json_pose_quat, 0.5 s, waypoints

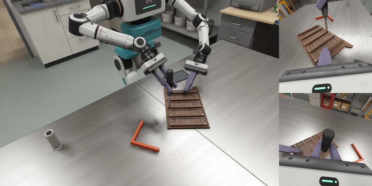R 630 -257 156, 76 13 -64, 17 -99 0, 31. L 588 -104 37, 25 -78 -57, -95 -30 0, 0. Base. Camera 1119 -747 703, -65 41 -64, 58 81 -8
{"right": {"position": [0.630, -0.257, 0.156], "rotation": [0.037, -0.901, -0.078, -0.425], "gripper": 0.031}, "left": {"position": [0.588, -0.104, 0.037], "rotation": [0.272, 0.715, -0.524, 0.374], "gripper": 0.000}, "base": [0.000, 0.000, 0.000]}

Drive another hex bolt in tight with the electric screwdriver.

{"right": {"position": [0.628, -0.257, 0.180], "rotation": [0.040, -0.904, -0.079, -0.419], "gripper": 0.000}, "left": {"position": [0.586, -0.102, 0.024], "rotation": [0.269, 0.719, -0.528, 0.364]}}
